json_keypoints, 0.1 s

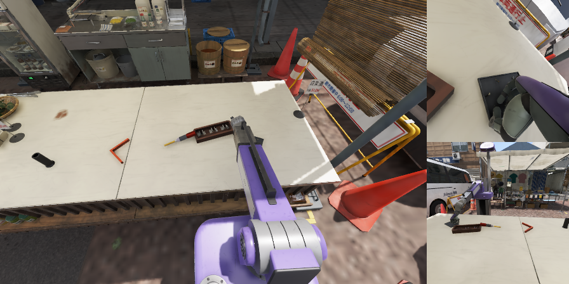R 655 -87 764, -4 21 -98, 17 -96 -21, 0, tips 18 36 104, 19 60 104, 6 36 87, -8 31 78, -18 32 70. Base. Head -5 54. Camera 29 165 1653, 58 -5 -81, -9 -100 0
{"arm": {"points": [660.4, -111.5, 881.2, 653.4, -77.1, 766.0, 656.9, -96.3, 761.8], "thumb": [17.5, 35.8, 104.5], "index": [18.6, 59.7, 104.3], "middle": [6.4, 36.5, 86.8], "ring": [-8.3, 30.9, 78.2], "little": [-18.3, 31.9, 70.4]}, "base": [0.0, 0.0, 0.000], "head": [-0.088, 0.942]}

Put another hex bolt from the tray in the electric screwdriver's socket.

{"arm": {"points": [660.7, -111.2, 875.5, 653.9, -76.7, 760.4, 657.4, -95.9, 756.1], "thumb": [17.5, 35.7, 104.5], "index": [18.3, 59.8, 104.3], "middle": [6.3, 35.9, 86.5], "ring": [-8.3, 30.8, 77.9], "little": [-18.1, 32.0, 70.8]}, "base": [0.0, -0.1, 0.000]}
